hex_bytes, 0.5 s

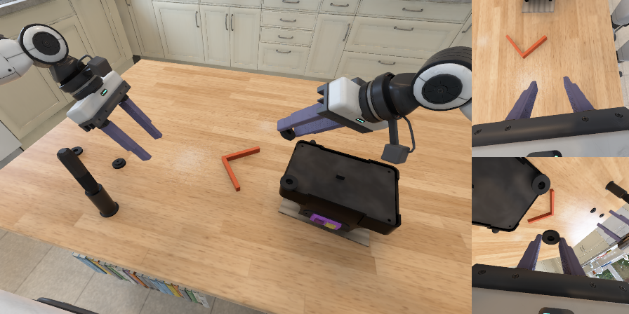R 121 317 382, -53 70 48, -84 -50 -20, 39. L -209 383 399, 46 89 -1, -17 8 -98, 60. Base. Head 15 47. Camera 548, 0 73 68, 100 0 0

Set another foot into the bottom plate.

6BA4A294BC88A274F7FFF3676CA86D7531BC6C98E4800800800800800
